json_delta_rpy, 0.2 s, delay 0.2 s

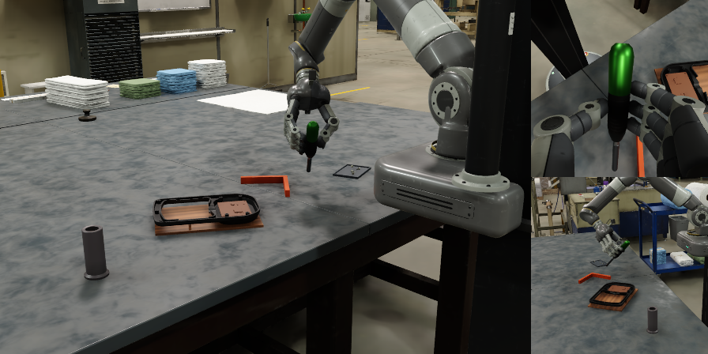R 513 -49 161, -51 48 -71, 68 73 1, 24, tips 0 -26 175, 30 21 178, 0 21 178, -30 21 178. Base. Camera -533 1065 542, 70 -64 -30, -68 -73 -1

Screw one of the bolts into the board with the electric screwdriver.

{"arm": {"position": {"x": -2.8, "y": -45.2, "z": -4.8}, "rotation": {"roll": -1.7, "pitch": -1.8, "yaw": 3.2}, "grip": 0.06}}
